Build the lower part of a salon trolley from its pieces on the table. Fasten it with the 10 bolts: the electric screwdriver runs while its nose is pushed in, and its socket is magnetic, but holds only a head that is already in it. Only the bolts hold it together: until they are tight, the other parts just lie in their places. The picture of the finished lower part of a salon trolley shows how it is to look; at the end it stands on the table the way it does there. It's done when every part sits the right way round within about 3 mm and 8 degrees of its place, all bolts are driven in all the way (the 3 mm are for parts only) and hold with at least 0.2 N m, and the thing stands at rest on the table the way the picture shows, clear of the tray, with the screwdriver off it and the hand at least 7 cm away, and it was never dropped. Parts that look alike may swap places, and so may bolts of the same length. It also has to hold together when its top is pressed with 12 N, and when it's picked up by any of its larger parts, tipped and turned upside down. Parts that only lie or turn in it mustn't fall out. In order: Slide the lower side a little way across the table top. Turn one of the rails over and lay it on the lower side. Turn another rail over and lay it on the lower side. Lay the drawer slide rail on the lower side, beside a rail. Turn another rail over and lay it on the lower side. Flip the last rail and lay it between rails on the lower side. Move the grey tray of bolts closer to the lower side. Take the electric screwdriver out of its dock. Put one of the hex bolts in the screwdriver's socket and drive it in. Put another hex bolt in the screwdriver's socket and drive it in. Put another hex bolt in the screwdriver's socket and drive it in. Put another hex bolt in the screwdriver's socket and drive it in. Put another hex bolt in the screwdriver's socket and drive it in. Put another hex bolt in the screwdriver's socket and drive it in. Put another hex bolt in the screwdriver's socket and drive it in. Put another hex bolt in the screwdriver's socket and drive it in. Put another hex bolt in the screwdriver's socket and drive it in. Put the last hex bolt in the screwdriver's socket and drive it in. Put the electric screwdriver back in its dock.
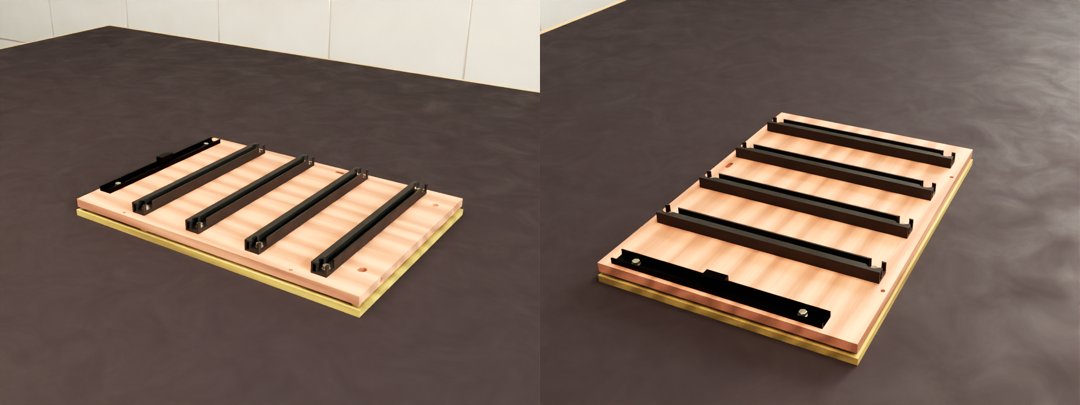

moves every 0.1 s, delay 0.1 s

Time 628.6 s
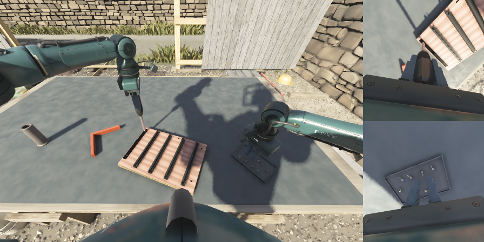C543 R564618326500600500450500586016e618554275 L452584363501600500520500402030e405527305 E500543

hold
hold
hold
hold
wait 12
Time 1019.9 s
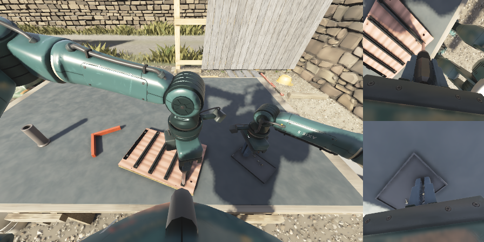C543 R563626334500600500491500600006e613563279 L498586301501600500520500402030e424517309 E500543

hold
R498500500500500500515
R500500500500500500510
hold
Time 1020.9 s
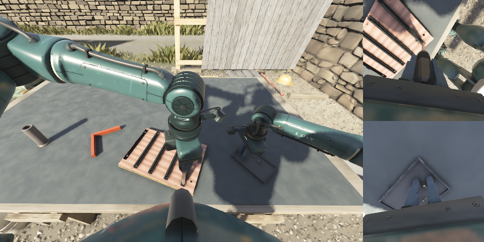C543 R562626333500600499491501600016e613563279 L498586301501600500520500402030e424517309 E500543

R506488503500487500500
R511488504500479500500
R512490503500478500500
R509493502500481500500
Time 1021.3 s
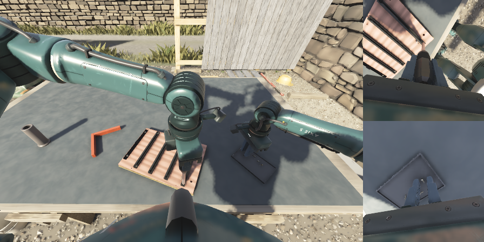C543 R565621334500600500470500595016e615560278 L498586301501600500520500402030e424517309 E500543

R504497501500489500500
R502499501
hold
hold
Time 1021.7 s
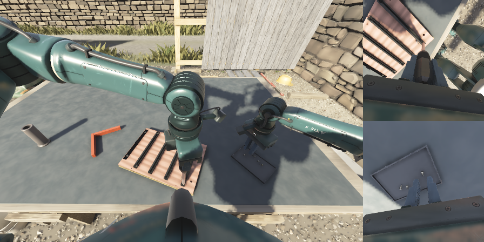C543 R566620334500600500457500590016e615559278 L498586301501600500520500402030e424517309 E500543

hold
hold
hold
hold
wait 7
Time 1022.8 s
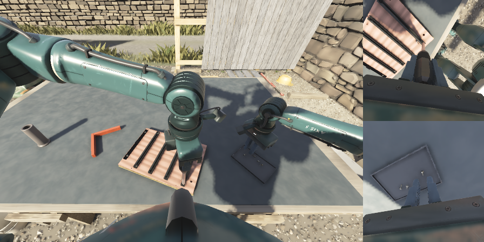C543 R566620334500600500457500590016e615559278 L498586301501600500520500402030e424517309 E500543

hold
hold
hold
hold
hold
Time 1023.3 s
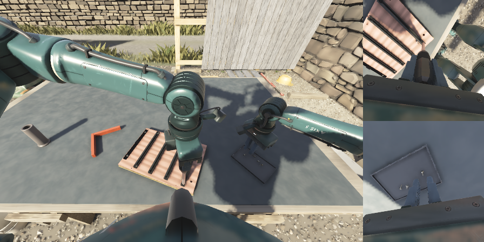C543 R566620334500600500457500590016e615559278 L498586301501600500520500402030e424517309 E500543

hold
hold
hold
hold
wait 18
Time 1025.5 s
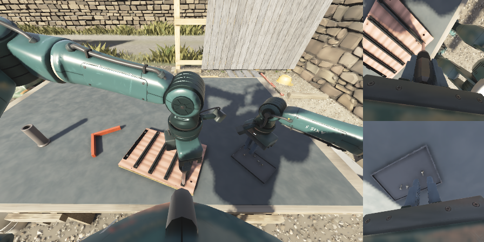C543 R566620334500600500457500590016e615559278 L498586301501600500520500402030e424517309 E500543

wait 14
L500501500
L501500499
hold
L501501499
hold
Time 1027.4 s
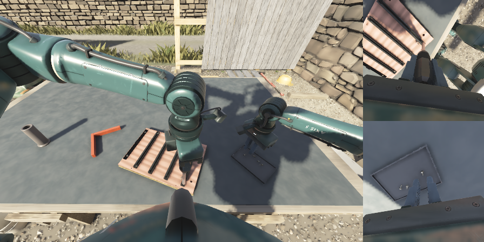C543 R566620334500600500457500590016e615559278 L498586301501600501520500402030e425516309 E500543

L500500500
L500500500
L500500500499500500500
hold
hold
